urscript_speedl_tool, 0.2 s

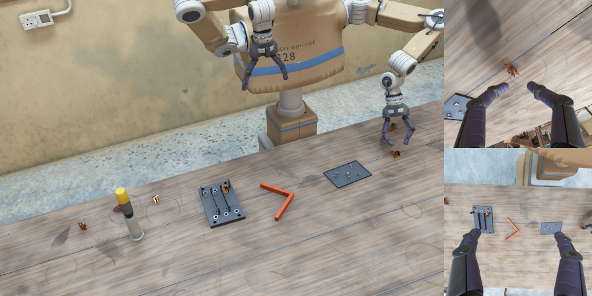R 70 637 1170, 0 100 0, 96 0 29, 126, tips 0 -74 146, 0 74 147. L 560 960 1184, 9 90 -42, 95 -20 -24, 32, tips 0 24 146, 0 -24 147. Base. Camera 1025, -7 61 79, 99 12 0

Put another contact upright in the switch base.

speedl(in_tool([-0.001, -0.002, 0.000, 0.00, 0.00, 0.00]), a=5) # right
rq_move(0) # right
set_thumb([0.000, 0.000, 0.000]) # right
set_index([0.000, 0.000, 0.000]) # right
speedl(in_tool([-0.007, 0.001, -0.002, 0.35, 0.43, 1.27]), a=5) # left
rq_move(190) # left
set_thumb([0.000, 0.000, 0.000]) # left
set_index([0.000, 0.000, 0.000]) # left
set_base([0.000, 0.000, 0.00])
